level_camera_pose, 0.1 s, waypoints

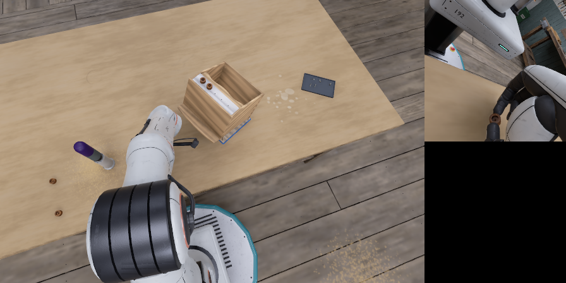R -204 826 149, -28 96 4, -20 -1 -98, 6, tips 25 46 154, 25 85 157, 9 62 97, -14 58 87, -30 57 78. Base. Camera 838, 2 94 35, 100 -3 0
R449707287472596504480499402006t500500500i500500500m500500500r500500500l500500500 B500500500

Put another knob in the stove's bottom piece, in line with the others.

R450708287506600495479497402004t500502499i500498499l501500500 B500501500
